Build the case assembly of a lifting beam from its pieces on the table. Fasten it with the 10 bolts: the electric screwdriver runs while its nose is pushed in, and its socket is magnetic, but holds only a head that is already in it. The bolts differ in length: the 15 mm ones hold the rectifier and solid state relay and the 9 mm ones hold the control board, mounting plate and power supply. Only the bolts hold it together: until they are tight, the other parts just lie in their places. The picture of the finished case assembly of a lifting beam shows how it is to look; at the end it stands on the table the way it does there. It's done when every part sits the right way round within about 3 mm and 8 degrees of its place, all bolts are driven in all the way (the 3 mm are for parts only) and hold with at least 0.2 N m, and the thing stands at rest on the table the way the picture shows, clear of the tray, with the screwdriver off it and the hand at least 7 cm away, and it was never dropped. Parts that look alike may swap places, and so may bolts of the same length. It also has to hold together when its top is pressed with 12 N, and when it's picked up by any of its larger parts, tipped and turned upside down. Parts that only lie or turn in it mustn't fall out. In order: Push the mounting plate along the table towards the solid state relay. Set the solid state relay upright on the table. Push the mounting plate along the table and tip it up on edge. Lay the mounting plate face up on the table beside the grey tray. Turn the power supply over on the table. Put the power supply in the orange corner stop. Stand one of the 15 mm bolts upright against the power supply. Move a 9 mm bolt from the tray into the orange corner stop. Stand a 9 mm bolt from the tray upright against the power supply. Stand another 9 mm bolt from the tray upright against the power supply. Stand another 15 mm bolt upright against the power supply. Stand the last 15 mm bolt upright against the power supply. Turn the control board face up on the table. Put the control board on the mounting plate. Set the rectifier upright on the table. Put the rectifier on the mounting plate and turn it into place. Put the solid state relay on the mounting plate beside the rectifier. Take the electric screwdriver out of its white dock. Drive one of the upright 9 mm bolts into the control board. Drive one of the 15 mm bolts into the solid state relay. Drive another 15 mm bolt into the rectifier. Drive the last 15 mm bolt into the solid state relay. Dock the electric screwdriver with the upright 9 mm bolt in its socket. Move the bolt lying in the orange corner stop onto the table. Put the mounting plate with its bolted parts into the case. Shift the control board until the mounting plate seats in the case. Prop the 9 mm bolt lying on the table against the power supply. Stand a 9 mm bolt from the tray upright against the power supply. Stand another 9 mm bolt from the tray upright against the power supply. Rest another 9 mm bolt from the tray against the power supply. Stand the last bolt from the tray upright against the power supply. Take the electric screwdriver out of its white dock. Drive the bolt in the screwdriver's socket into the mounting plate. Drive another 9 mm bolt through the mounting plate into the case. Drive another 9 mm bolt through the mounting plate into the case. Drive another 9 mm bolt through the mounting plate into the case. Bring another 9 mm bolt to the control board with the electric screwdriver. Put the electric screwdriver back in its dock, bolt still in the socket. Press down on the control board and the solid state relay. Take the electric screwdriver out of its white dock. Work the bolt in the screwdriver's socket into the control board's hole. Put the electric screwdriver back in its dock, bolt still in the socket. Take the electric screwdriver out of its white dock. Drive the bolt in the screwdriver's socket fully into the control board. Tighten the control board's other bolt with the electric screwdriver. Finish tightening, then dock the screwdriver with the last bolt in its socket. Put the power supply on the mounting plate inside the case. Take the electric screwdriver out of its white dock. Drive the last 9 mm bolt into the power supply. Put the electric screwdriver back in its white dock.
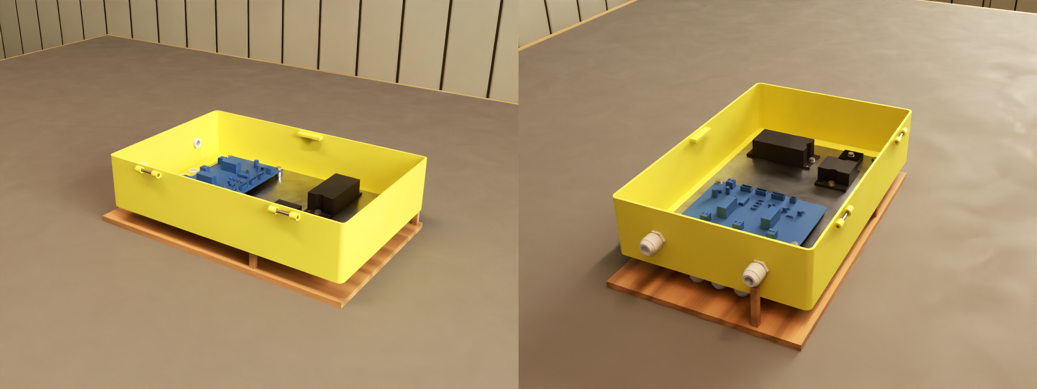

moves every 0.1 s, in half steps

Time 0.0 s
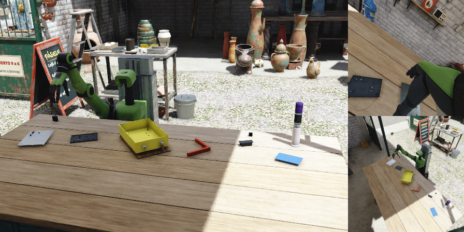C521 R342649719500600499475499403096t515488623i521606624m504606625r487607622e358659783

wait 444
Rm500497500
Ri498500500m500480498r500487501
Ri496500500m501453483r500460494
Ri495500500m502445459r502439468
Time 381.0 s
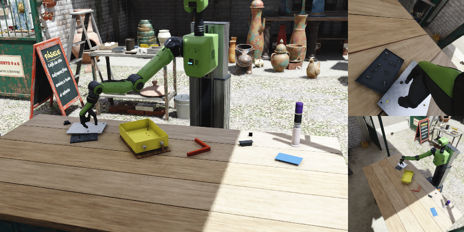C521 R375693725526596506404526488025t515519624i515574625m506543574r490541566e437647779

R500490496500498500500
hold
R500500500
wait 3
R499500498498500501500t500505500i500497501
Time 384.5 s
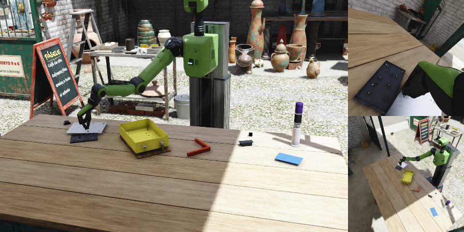C521 R370694719509599490401507484000t512543624i517551625m506543570r490541562e439653783

Rt508532483i507468482
Rt506497501i499504501m500500499
Rm500499502r500500502
Rm500499504r500499504
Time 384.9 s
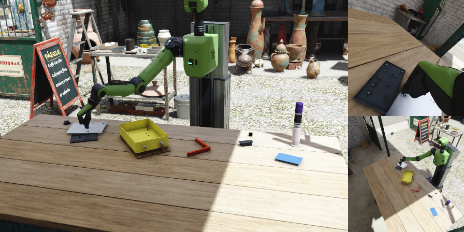C521 R370694719509599490401507484000t508550621i519539621m506544567r490541560e439653783

Rt512531481i506474481m500500502r500500501
Rm500501498r500501497
Rm500500497r500500497
Rt507489505i497516507m500500498r500501497
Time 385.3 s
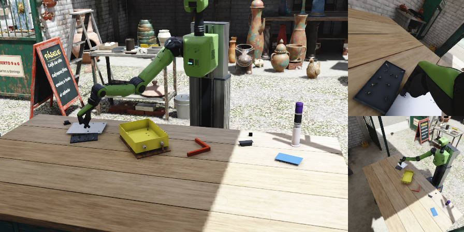C521 R370694719509599490401507484000t508556618i520532617m506546568r490542560e439653783

Rt507493505i498513507m500498500r500500501
R500494500t511527484i505480484m500498501r500500502
R500482500t512531481i506475481m501499499r499500500
R500468500t507491504i498514506r500500499
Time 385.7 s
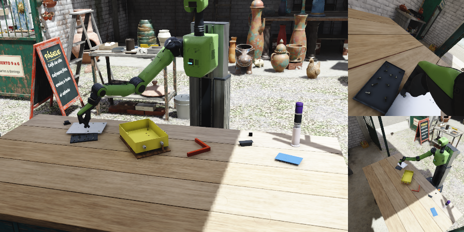C521 R370693719509599490401507484000t508556619i520532617m506545568r490542560e439653783

R500464500500502500500t511525484i504483487r500500498
R500468500t507489506i497516507m500499498r500500499
R500482500m500499502r500500502
R500494500t507490505m500498504r500499504
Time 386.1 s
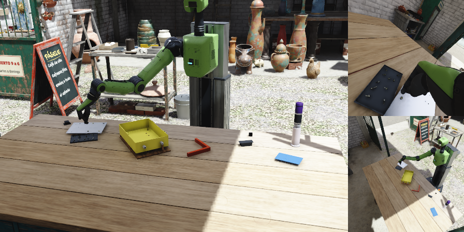C521 R370687719509599490401507485000t507550622i518541622m506545568r490542559e438652783

Rm500498505r500499505
Rm500499504r500499504
Rm500500504r500500503
R502500499r500500502 B500500503
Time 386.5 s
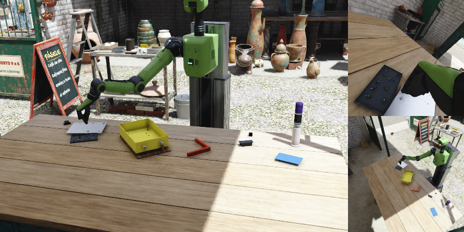C521 R370686719509599490401507485000t507548622i518542623m506543572r490540565e438652783

R507500488500496500500 B500500515
R522500463497490499500 B500500533
R541498436496484495500 B500500550
R552498427496484495500 B500500561
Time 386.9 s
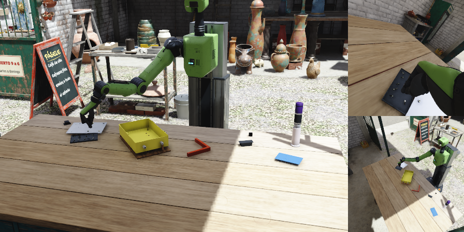C521 R383687699512599490405508471000t507548622i518543623m506544574r490540566e443651770

R547498440496486495500 B500500563
R529500468497490499500 B500500558
R500498500500498500500 B500500544
R473500528501508502500 B500500527
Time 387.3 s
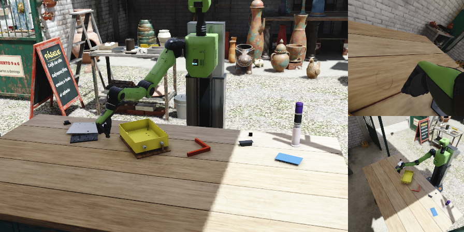C521 R411686668515598492414509450000t507548622i518543623m506544574r490540566e455650751

R446500550502516504500
R437502559503518505500
R446500550503514505500
R470500530502510504500
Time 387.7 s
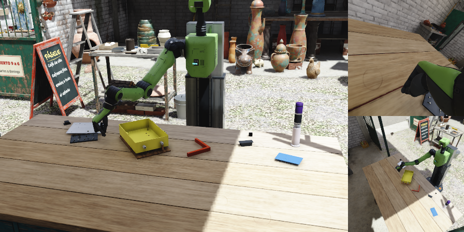C521 R402687676511599492409507458000t507548622i518543623m506544574r490540566e451652756

R486500513
hold
hold
hold
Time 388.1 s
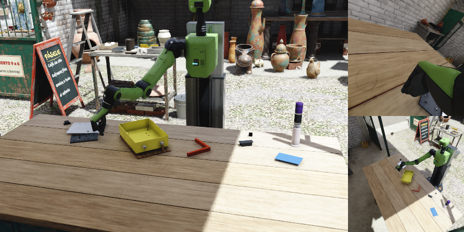C521 R400687677511599492408507460000t507548622i518543623m506544574r490540566e450652757

hold
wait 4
R496500506500502500500
R483504521503508501500
R468508540503514501500
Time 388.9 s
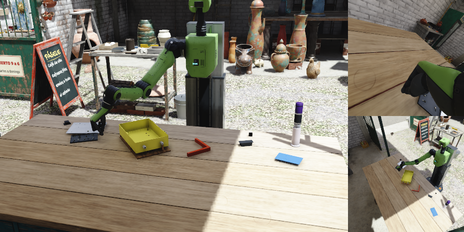C521 R399687679510599492408507462000t507548622i518543623m506544574r490540566e449652758

R452512558505520502500
R444514573506524504500
R440516584506528504500
R440516588507528506500
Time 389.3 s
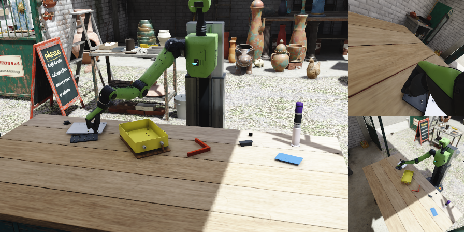C521 R388690693507600495403506478000t507548622i518543623m506544574r490540566e443654766

R441514590507528506500
R444512584507526506500
R452510576505524506500
R459510568505520506500
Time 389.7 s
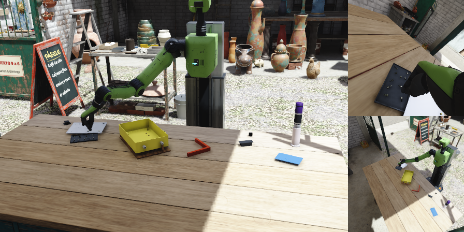C521 R376693710502600498400502497000t507548622i518543623m506544574r490540566e438654775

R467508556503516507500
R476506542503510505500
R489502523
R497500508502502499500
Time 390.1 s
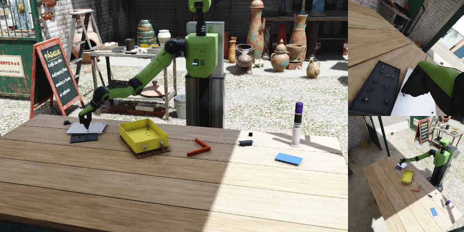C521 R370694719499600500400499505000t507548622i518543623m506544574r490540566e435654781

hold
R502500499500500500500
hold
hold
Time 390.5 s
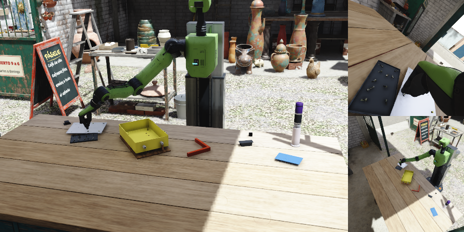C521 R371694719499600500400499506000t507548622i518543623m506544574r490540566e435654781

hold
R500500500
R498506501
R498512501
R500512500
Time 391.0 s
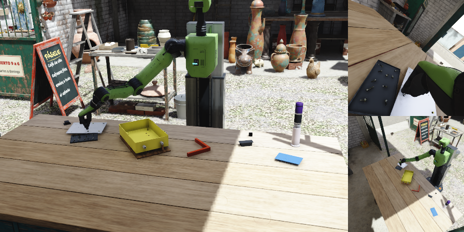C521 R370695719499600500400499506000t507548622i518543623m506544574r490540566e435655781

R500508500
R500506500500500500500
R500506500
R500508500
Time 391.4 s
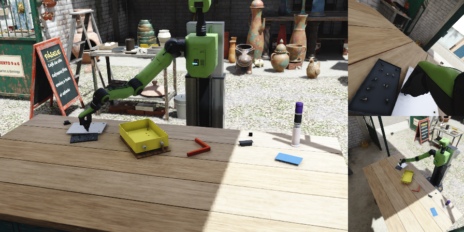C521 R370697719499600500400499505000t507548622i518543623m506544574r490540566e436655781

R500508500
R500508500
R500508500500500500500
hold
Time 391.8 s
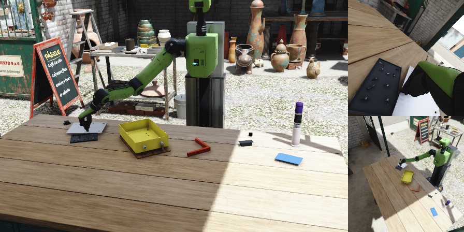C521 R370698719499600499400499505000t507548622i518543623m506544574r490540566e436655781

hold
hold
hold
hold
hold
R500506500
R500504500
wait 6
R499502503
R501502506
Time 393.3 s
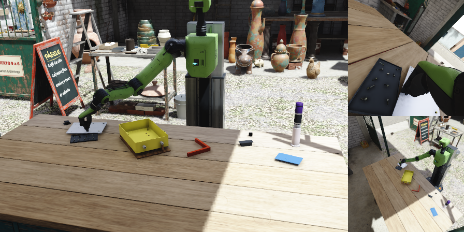C521 R370698719499600499400499505000t507548622i518543623m506544574r490540566e436655781

R500504509
R501504511503502501500
R501504511
R500504509
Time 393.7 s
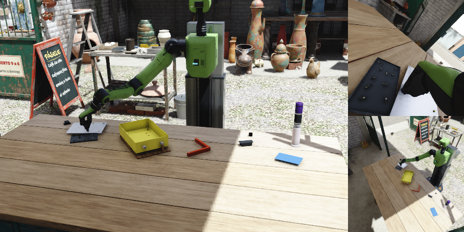C521 R370698720499600500400499506000t508548622i518543623m506544574r490540566e436655782

R501504506m500500499r500500499
R502504508501502502500m499500500r500499500
R501504511m500500501r500500501
R501504511m500500501r500500501
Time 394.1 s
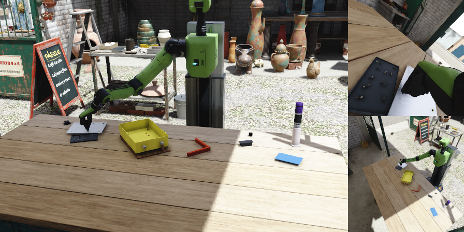C521 R370697722497600500400497507000t508548622i518543623m506544574r490540566e435656783

R500504509502502499500
R502502508
R502502508503502501500
R502502508
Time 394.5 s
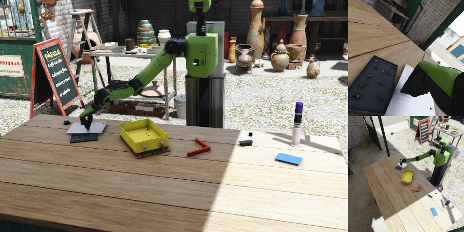C521 R370698723497600502400497508000t507548623i518543623m506544574r490540566e435656785

Rt512534479i507468476m500500499r500500498
R500502504t511530483i506472481m500500497r500500497
Rt507493503i498511504m500500497r500500497
R500498500
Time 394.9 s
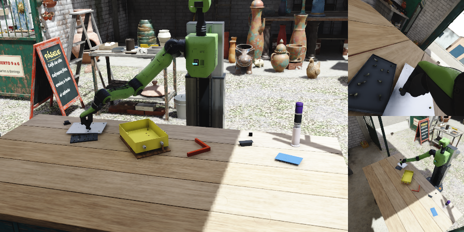C521 R370698724497600502400497508000t508553620i519536620m506545572r490540563e435656785

Rm500498500r500500501
Ri498511504m500499501r500500502
Rm500499502r500500502
Rt511526486i505480487m500500501
Rt511530483i505477484m500500497r500500497
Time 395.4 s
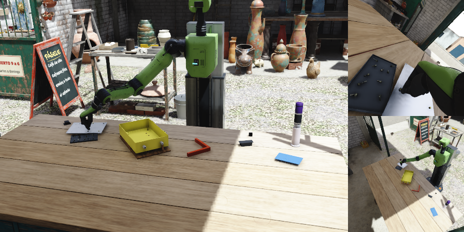C521 R370698724497600502400497508000t508551621i519539621m506544573r490540565e435656785

Rt511529482i505477483
Rt511527483m500500497
Ri504481486m500500497r500500497
Ri504482487m500500497
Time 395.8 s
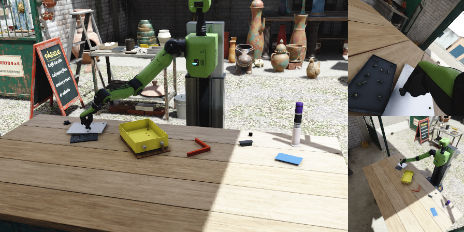C521 R370698724497600502400497508000t508556618i520532617m506546571r490540562e435656785

Rm500500497r500501497
Rt507487507i497518508m500498499r500501499
Rt507486507m500497501r500500503
Rm500496502r500499505
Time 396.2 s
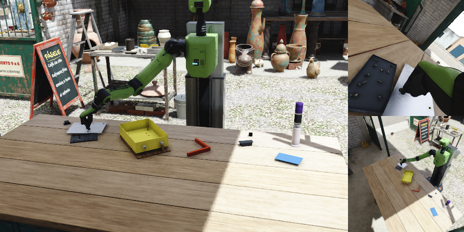C521 R370698724497600502400497508000t507550621i519540621m506546570r490541560e435656785

Rm500498503r500499505
Rr500500503
Rm500500502r500500502
hold
Rr500500501
hold
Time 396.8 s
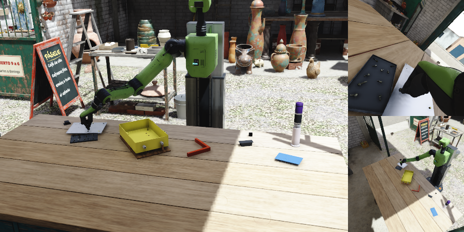C521 R370698724497600502400497508000t508549622i519541622m506544574r490540566e435656785

Rm500500501
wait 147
R500498500
R500494500
R499488498
R498486496
R500488496
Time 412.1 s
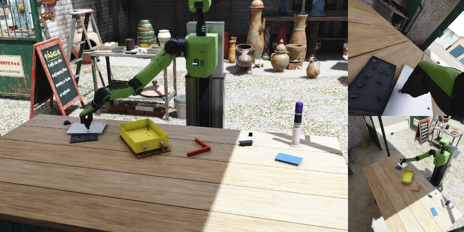C521 R370696724497600502400497508000t508549622i518542622m506544574r490540566e435656785

hold
R499498498
hold
hold
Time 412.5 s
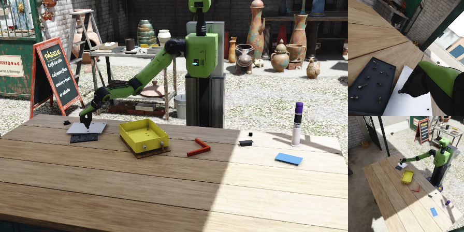C521 R370696723497600502400497508000t508549622i518542622m506544574r490540566e435655784

hold
R501500497t507494503i498509503
R500498491497502499500t507490503i498512504
R499496483496502495500t507485503i497517504
R499496478496502495500t507484502i497518502
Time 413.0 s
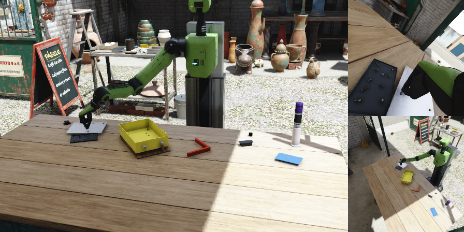C521 R370695721499600500400499509000t508543622i517547624m506544574r490540566e435655783

R500496480496502495500t507486502
R499498489
hold
hold
hold
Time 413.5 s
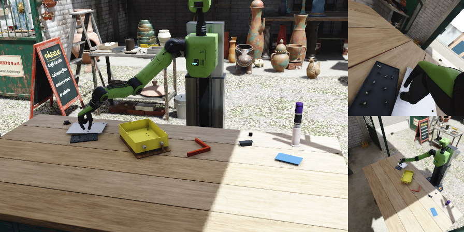C521 R370695719500600499401501510006t515532624i515562625m506544574r490540566e435654780

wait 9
Rt500502500i500499500
Rt500506499i501495499m500499498r500500499
Rt500509498i501491498m500500497r500500497
Rt500508498i501492498m500500497
Rt501506498m500500497r500500497
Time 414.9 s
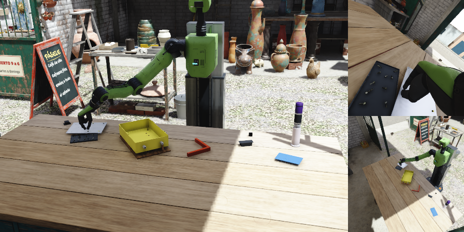C521 R370695719500600499401501510000t515539623i517554624m506544572r490540563e435654780

Ri500497499m500500497r500500497
Rt500502500i500499500m500500497
Rt500502500i500498500m500500497r500501497
Rt500503499i500498499m500500497r500501497
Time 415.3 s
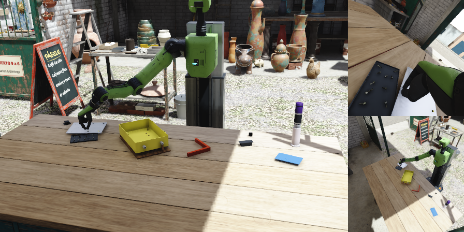C521 R370695719500600499401501510000t515541623i517553624m506544568r490541560e435654780

Rt500504499i500496499m500500497
Rm500500497r500501498
Rm500500497r500501498
Rt501504499i501496499
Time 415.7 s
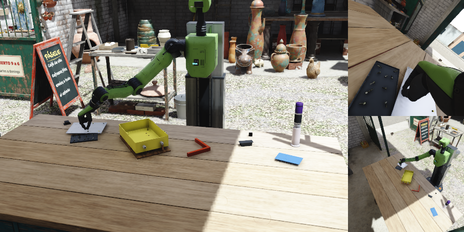C521 R370695719500600499401501510000t515541623i517553624m506544564r490542557e435654780

Rt501505499m500501498r500501499
hold
Rt499497501i499503501m500499508r500498507
Rr500498507
hold
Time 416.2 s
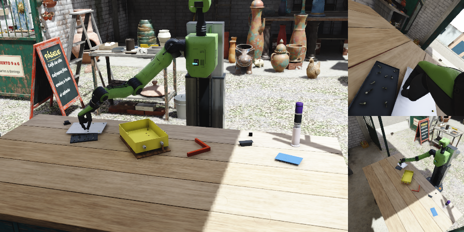C521 R370695719500600499401501510000t515539624i516555625m506543570r490541562e435654780

Rr500499505
Rm500500502
Rm500500502
Rm500500502
Rm500500502
hold
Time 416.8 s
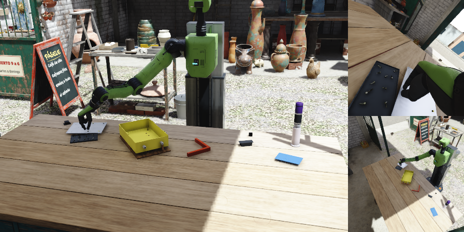C521 R370695719500600499401501510000t515538624i516555625m506543574r490540566e435654780

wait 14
R501502502
R503506501
R503508501
hold
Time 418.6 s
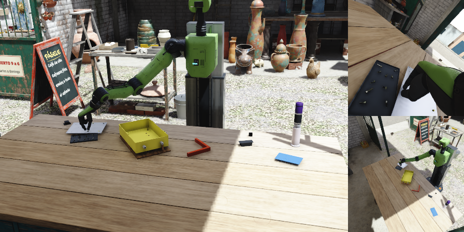C521 R370696719500600499401501510000t515538624i516555625m506543574r490540566e435654780

R500506500
R500506500
R500508500
R500508500
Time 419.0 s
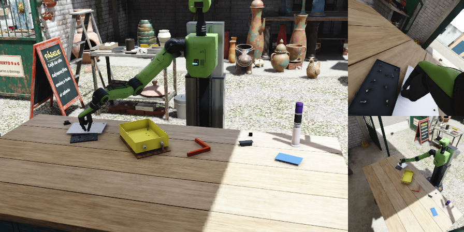C521 R370697719501600499401501510000t515538624i516555625m506543574r490540566e436654780

R500508500
R500508500
hold
R502502499500500500500
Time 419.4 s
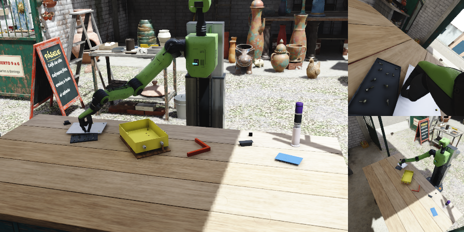C521 R370699719501600498400501510000t515538624i516555625m506543574r490540566e436655780

hold
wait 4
R501500502
R502500504
R503500505
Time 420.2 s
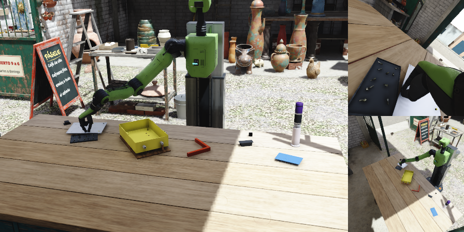C521 R370699719501600499401501510000t515538624i516555625m506543574r490540566e436655780

R503500505501502502500
R501500506
R500500504
R502500504
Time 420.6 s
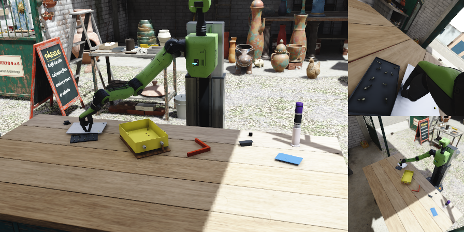C521 R371699720500600499401500511000t515538624i516555625m506543574r490540566e436655781

R503500505
R503500505
R503500505500502500500i500501500
R503500505
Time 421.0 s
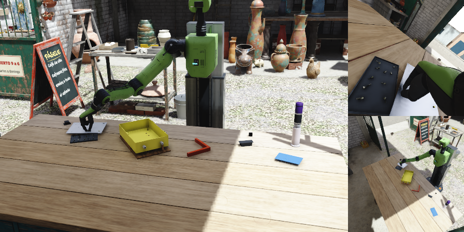C521 R371698721499600499401500512000t515538624i516557626m506543575r490540566e436656782

R503500505
R503500505502500499500t501500500i500499500
R503500505t501502499i501496499
R503500505500500500500t501507498i501492497m500500497r500501498
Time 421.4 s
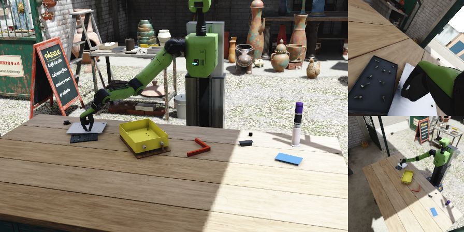C521 R371698723499600500401499512000t515539624i516557626m506543574r490540566e436656783

Rr500500497
R504500505500500500500m500500497r500500497
R504502505500502500500m500500497r500500497
Rt500504499i501495499m500500497r500500497
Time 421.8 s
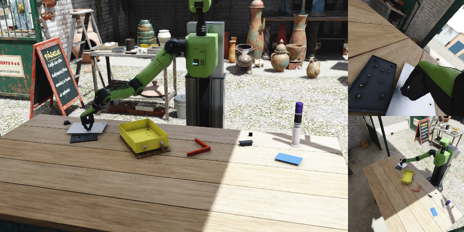C521 R372698723499600500401499513000t516542623i517553624m506544571r490540563e436656784

R502504504m500500497r500500497
Rm500500497r500500497
Rt500496501i499504501m500501504r500500505
Ri499505502m500502504
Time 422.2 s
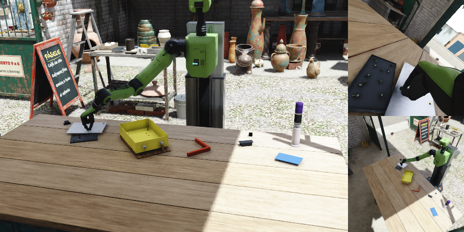C521 R372698724498600500401498513000t515540624i517554625m506544570r490540563e436656785

Ri499505502m500501504
Rm500500502
Rm500498502
Rm500499502
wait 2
Ri500500499
